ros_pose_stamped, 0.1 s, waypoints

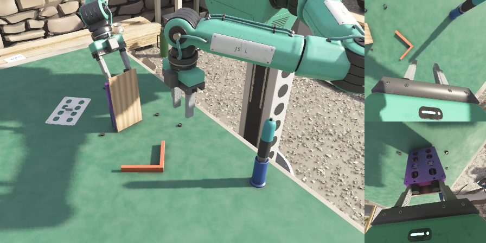R 557 -82 967, -7 51 -86, -99 -16 -1, 73. L 561 301 1041, -1 -1 -100, 0 100 -1, 44. Base. Camera 975 887 1527, -46 -66 -59, -82 57 0
right_pose: {position: {x: 0.5573, y: -0.0821, z: 0.9668}, orientation: {x: -0.733, y: 0.625, z: 0.201, w: 0.177}}
right_gripper: {position: 0.0728}
left_pose: {position: {x: 0.5614, y: 0.3009, z: 1.0409}, orientation: {x: 0.002, y: -1.000, z: 0.003, w: 0.004}}
left_gripper: {position: 0.0440}
base: {forward: 0.0000, left: 0.0000, turn_left: 0.000}

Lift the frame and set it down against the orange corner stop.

right_pose: {position: {x: 0.5593, y: -0.0982, z: 0.9652}, orientation: {x: -0.726, y: 0.616, z: 0.230, w: 0.201}}
right_gripper: {position: 0.0629}
left_pose: {position: {x: 0.5610, y: 0.3013, z: 1.0412}, orientation: {x: 0.005, y: -1.000, z: 0.005, w: 0.007}}
base: {forward: 0.0001, left: 0.0001, turn_left: 0.000}
